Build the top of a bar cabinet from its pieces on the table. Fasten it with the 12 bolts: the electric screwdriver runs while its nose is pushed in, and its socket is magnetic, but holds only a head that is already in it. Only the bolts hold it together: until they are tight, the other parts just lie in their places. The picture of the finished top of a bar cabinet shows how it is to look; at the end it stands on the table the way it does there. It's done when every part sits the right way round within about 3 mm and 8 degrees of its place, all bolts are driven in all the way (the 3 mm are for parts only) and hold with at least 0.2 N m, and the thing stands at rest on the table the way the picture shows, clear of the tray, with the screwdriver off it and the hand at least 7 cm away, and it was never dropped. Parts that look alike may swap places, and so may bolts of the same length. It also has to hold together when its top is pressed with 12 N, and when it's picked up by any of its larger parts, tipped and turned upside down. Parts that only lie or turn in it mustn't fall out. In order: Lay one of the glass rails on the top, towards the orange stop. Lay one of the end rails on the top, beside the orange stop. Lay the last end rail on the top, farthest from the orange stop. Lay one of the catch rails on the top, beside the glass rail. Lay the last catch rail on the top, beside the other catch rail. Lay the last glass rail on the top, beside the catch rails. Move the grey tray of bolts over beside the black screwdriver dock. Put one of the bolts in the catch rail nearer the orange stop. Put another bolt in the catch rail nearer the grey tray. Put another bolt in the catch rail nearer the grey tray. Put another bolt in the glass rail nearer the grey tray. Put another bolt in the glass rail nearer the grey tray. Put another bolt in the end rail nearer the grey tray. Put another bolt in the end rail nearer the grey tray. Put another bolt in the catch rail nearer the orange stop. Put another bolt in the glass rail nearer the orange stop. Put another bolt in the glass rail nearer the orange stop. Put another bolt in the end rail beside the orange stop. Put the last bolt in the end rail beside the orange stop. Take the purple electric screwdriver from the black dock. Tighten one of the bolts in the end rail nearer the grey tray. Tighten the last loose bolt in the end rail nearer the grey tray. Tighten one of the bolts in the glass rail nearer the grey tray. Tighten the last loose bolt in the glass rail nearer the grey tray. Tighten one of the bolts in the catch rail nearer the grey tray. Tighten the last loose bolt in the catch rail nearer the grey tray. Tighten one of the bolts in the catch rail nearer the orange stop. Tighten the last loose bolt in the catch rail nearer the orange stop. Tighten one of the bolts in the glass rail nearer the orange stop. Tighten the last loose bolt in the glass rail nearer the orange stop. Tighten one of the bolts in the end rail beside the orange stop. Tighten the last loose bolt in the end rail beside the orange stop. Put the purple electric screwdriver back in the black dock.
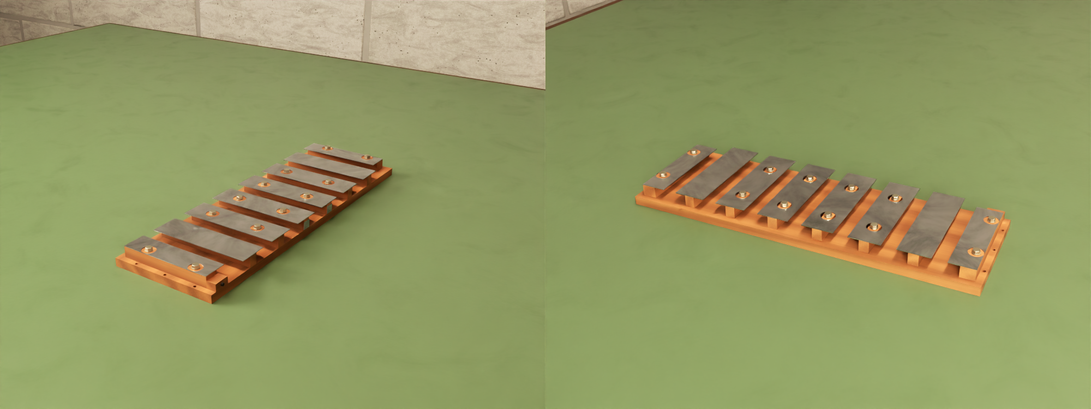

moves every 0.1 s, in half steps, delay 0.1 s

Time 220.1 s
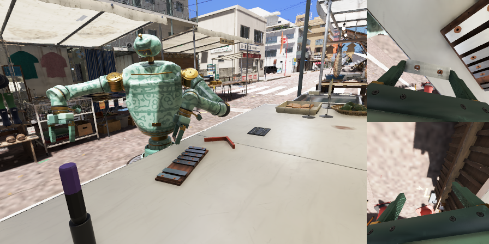C514 R353567459501598479596494472105e316517533 L483577473461592492519500402096e552551526

L503496481490520495500
L504494473483528494500
L506492465477536492500
L506490461477542490500
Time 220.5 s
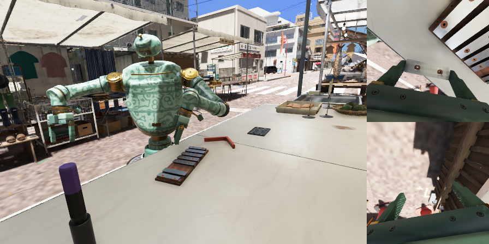C514 R353567459501598479596494472105e316517533 L484576469463592491504491400096e551551524

L505492457476546488500
L506496455476546488500e472504483
L505496457476546488500
L505498459475546486500
